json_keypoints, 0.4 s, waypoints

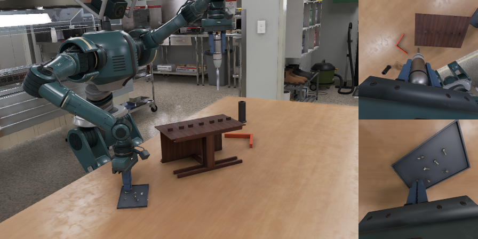R 392 -394 15, 0 0 -100, 24 -97 0, 2. L 529 70 429, 0 0 -100, -72 -69 0, 34. Base. Camera 1140 -1267 595, -49 82 -29, 86 50 -5
{"right": {"points": [391.9, -394.2, 135.0, 389.3, -383.5, 15.0, 394.5, -404.7, 15.0]}, "left": {"points": [528.5, 69.5, 548.5, 509.2, 50.9, 428.5, 548.0, 88.3, 428.6]}, "base": [0.0, 0.0, 0.000]}

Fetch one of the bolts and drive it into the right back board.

{"right": {"points": [391.6, -394.0, 156.7, 389.0, -384.0, 36.7, 393.9, -403.4, 36.6]}, "left": {"points": [531.6, 93.4, 541.2, 524.6, 75.3, 422.3, 539.0, 89.1, 421.1]}, "base": [0.0, 0.2, 0.000]}
